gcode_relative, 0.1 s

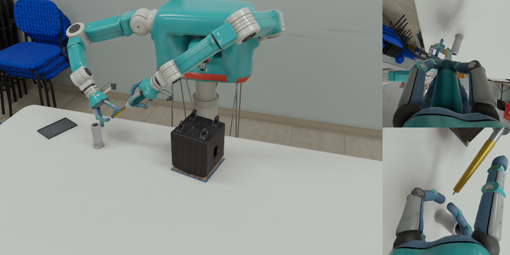R 358 -334 869, 30 63 -71, 89 -46 -3, 9, tips 0 -12 110, 93 0 112, 0 11 110, -93 0 111. L 376 -214 983, -11 -74 -66, 42 57 -70, 26, tips 0 20 122, 20 0 122, 0 -20 122, -21 0 122. Base. Camera 1589 264 1693, -82 -17 -55, -20 98 -1

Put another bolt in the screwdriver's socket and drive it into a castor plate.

T1 G91 G1 X-3.6 Y-9.5 Z0.0 A0.5 B4.8 C-4.9 S0.0
T1 M100 (thumb) 0.0 1.6 -1.4
T1 M100 (index) -2.8 0.0 2.3
T1 M100 (middle) 0.0 -3.2 -2.5
T1 M100 (ring) 2.7 0.0 2.1
T2 G91 G1 X0.7 Y7.2 Z6.0 A0.0 B0.0 C0.0 S11.3
